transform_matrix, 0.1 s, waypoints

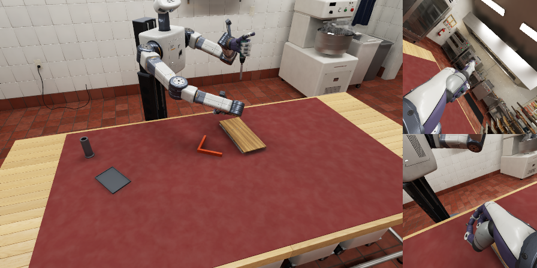R 512 -196 95, -75 -10 -65, -14 99 1, 0, tips 18 41 106, 19 54 107, 7 45 63, -10 43 56, -22 42 51. L 648 -188 485, 30 -95 3, -95 -30 -8, 0, tips 66 -95 79, 22 -44 76, 5 -41 75, -11 -39 74, -29 -45 76. Base. Camera 1061 -1288 833, -40 70 -59, 87 50 0
right matrix: -0.642 -0.139 -0.754 0.512 -0.101 0.990 -0.097 -0.196 0.760 0.014 -0.650 0.095; gripper: 0.000; thumb: 0.018 0.041 0.106; index: 0.019 0.054 0.107; middle: 0.007 0.045 0.063; ring: -0.010 0.043 0.056; little: -0.022 0.042 0.051
left matrix: -0.089 -0.950 0.300 0.648 0.007 -0.302 -0.953 -0.188 0.996 -0.082 0.034 0.485; gripper: 0.000; thumb: 0.066 -0.095 0.079; index: 0.022 -0.044 0.076; middle: 0.005 -0.041 0.075; ring: -0.011 -0.039 0.074; little: -0.029 -0.045 0.076
base: 0.000 0.000 0.000

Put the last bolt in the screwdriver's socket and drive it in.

right matrix: -0.608 -0.072 -0.791 0.511 -0.055 0.997 -0.048 -0.189 0.792 0.015 -0.610 0.099; gripper: 0.001; thumb: 0.019 0.044 0.104; index: 0.020 0.051 0.105; ring: -0.010 0.042 0.056; little: -0.021 0.041 0.051
left matrix: -0.091 -0.952 0.293 0.644 -0.004 -0.294 -0.956 -0.194 0.996 -0.088 0.023 0.489; thumb: 0.064 -0.096 0.080; index: 0.022 -0.044 0.073; middle: 0.005 -0.043 0.071; ring: -0.011 -0.040 0.071; little: -0.029 -0.045 0.075
base: -0.001 0.000 -0.001
